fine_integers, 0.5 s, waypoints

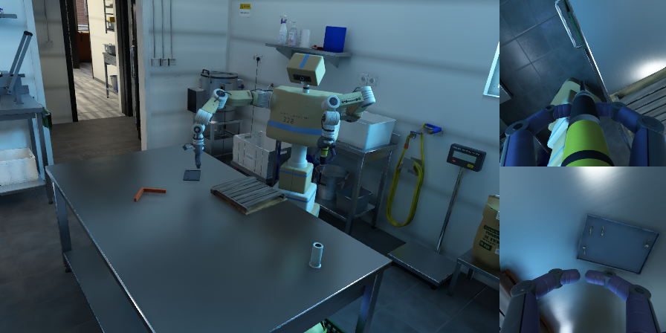R 470 -473 77, 4 2 -100, -78 -62 -4, 5, tips 0 -12 130, 0 10 130. L 456 233 249, 1 -3 -100, 61 -80 3, 25, tips 0 22 130, 0 -20 131. Base. Camera 2207 517 894, -87 -33 -37, -38 92 7
47009,-47289,7675,-27958,13490,-379,543,0,-1158,12990,0,1045,13031,45626,23289,24950,29485,9952,0,2524,0,2223,13030,0,-1962,13059,0,0,0

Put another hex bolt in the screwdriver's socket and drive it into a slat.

47225,-47849,1659,-27390,12190,-1160,573,0,-1154,12996,0,1036,13038,43920,11605,24100,25632,13099,-1345,1051,0,310,12092,0,1116,10476,1,-1,2
